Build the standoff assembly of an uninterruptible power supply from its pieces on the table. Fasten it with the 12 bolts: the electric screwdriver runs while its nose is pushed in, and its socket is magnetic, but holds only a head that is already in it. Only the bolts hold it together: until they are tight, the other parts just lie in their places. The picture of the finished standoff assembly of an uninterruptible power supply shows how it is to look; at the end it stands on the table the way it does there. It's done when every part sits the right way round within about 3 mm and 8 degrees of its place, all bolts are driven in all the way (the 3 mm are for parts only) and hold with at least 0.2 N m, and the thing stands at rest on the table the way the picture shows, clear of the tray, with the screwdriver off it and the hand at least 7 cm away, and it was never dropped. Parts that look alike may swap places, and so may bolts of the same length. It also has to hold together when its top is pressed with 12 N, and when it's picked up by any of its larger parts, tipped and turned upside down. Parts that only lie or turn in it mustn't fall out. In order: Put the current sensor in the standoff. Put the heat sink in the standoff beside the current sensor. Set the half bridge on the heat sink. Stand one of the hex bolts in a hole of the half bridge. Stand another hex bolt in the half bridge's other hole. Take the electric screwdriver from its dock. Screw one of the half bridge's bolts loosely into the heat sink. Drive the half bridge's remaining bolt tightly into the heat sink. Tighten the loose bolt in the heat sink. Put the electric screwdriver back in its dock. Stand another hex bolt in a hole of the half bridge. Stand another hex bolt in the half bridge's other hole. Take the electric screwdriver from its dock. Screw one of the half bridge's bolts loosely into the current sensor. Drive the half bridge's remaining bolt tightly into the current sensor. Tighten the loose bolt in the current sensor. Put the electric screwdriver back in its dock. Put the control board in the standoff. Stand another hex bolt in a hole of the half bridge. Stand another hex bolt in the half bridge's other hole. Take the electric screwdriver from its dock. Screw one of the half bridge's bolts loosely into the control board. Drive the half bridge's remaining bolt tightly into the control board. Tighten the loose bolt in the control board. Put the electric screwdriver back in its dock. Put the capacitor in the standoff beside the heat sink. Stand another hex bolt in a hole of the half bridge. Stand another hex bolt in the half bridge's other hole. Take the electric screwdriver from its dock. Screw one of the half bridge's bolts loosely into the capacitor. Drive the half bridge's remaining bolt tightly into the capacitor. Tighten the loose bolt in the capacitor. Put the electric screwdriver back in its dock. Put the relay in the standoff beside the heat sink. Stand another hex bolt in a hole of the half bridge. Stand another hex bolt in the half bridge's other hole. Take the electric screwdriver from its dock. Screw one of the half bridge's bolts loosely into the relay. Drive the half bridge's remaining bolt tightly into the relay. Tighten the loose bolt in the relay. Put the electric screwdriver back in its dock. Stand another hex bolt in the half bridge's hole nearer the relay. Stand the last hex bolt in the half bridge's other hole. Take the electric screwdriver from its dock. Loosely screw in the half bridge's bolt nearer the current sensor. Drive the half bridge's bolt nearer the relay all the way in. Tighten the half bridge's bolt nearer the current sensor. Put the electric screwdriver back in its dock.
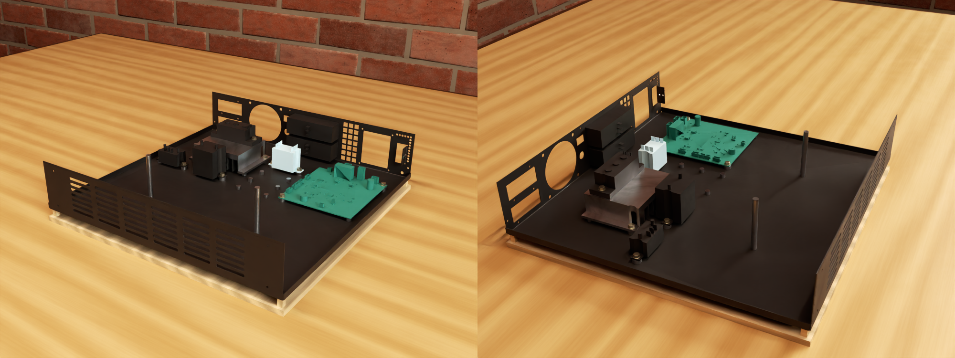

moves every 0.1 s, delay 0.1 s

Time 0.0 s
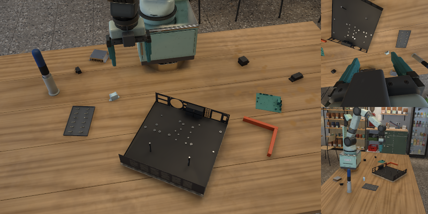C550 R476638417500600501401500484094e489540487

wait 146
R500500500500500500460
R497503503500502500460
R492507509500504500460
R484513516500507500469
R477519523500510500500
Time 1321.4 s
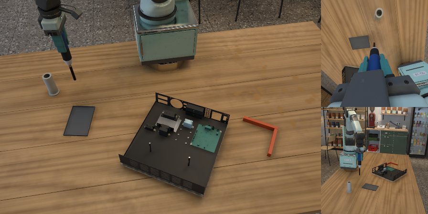C550 R415652451500600500495500600032e460544498

R548504483500482499500e513496499
R548504484500481500500
R546504484500482500500
R546504483500482499500
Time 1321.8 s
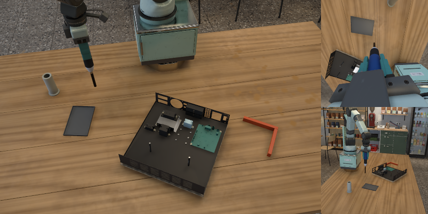C550 R436654444499600501467499594032e466541497

R547504482500481499500
R548504483500482500500
R549504483500482500500
R549503483500481499500
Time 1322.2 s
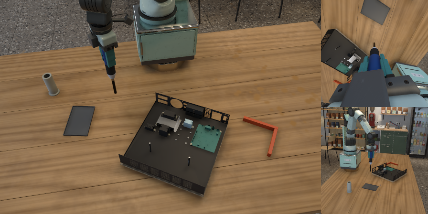C550 R456656436500600501443499582032e471541493

R548504483500481499500
R547504483500482500500e504505484
R549504483500482500500
R546504485500483499500
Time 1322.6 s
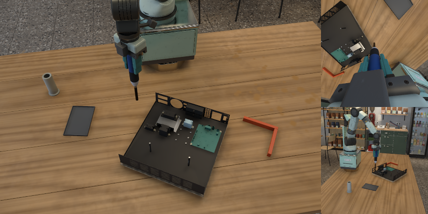C550 R477658429499600501422499562032e474542486

R540505487499485499500
R530507489499488500500
R518510493500492500500
R508510497
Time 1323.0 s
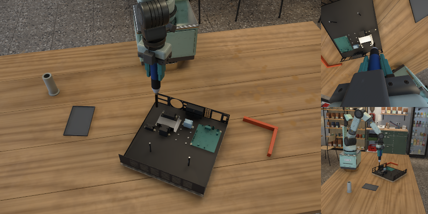C550 R495661423499600501410499543032e477545478

hold
hold
hold
hold
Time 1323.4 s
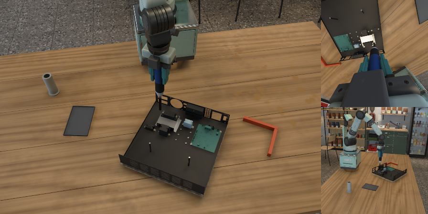C550 R497664422500600501408499540032e477547475

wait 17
R501501500
R503502500
R503502500
R503502500
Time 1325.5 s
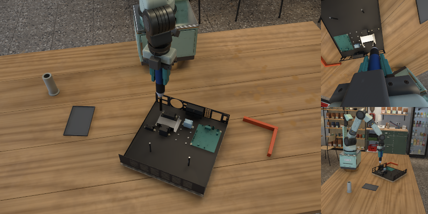C550 R498665422500600501408499540032e477547474

R503503500
R502502500
R502502499
R502502499
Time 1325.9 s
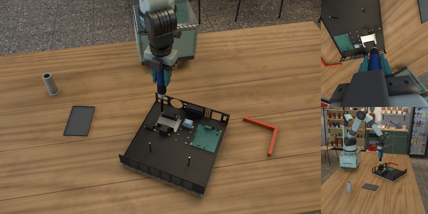C550 R499666422500600501408499540032e478548473

hold
R500501500
hold
R501500499
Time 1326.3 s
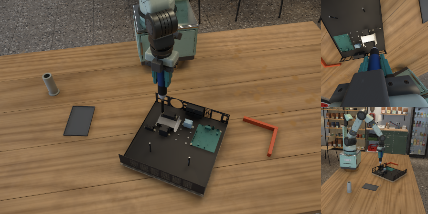C550 R499667422500600501409499540032e478548472

R501500499
R500501500
hold
R500499500
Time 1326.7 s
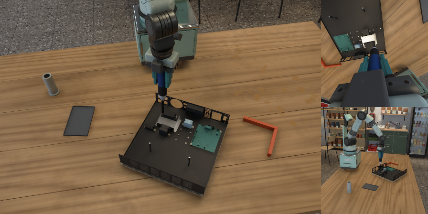C550 R499668422500600501408499540032e478548472

hold
hold
hold
hold
